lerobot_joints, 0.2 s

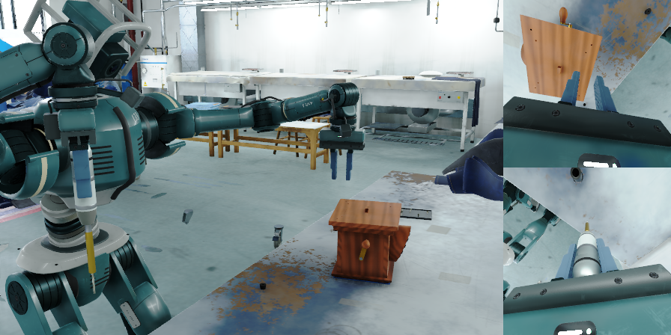R joints 131 63 -101 98 -67 112 -12, 401 -341 411, 1 0 -100, 77 -64 0, 32. L joints 89 56 -72 77 -95 106 -56, 515 396 273, 0 0 -100, -97 -24 0, 25. Torso joints 382. Base. Camera 1024 -855 623, -52 82 -24, 85 53 -2
{"right_j1.pos": 130.6, "right_j2.pos": 62.9, "right_j3.pos": -100.7, "right_j4.pos": 98.4, "right_j5.pos": -67.4, "right_j6.pos": 112.1, "right_j7.pos": -12.1, "right_grip.pos": 29, "left_j1.pos": 88.7, "left_j2.pos": 56.2, "left_j3.pos": -72.3, "left_j4.pos": 76.9, "left_j5.pos": -94.6, "left_j6.pos": 106.3, "left_j7.pos": -56.0, "left_grip.pos": 23, "t1.pos": 382.5, "forward.pos": 0.0, "left.pos": 0.0, "turn_left.pos": 0.0}

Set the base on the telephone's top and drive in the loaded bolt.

{"right_j1.pos": 130.7, "right_j2.pos": 62.8, "right_j3.pos": -100.6, "right_j4.pos": 98.3, "right_j5.pos": -67.3, "right_j6.pos": 112.2, "right_j7.pos": -12.1, "right_grip.pos": 0, "left_j1.pos": 88.6, "left_j2.pos": 56.3, "left_j3.pos": -72.2, "left_j4.pos": 77.0, "left_j5.pos": -94.6, "left_j6.pos": 106.2, "left_j7.pos": -56.0, "left_grip.pos": 23, "t1.pos": 382.6, "forward.pos": 0.7, "left.pos": 18.3, "turn_left.pos": 0.2}
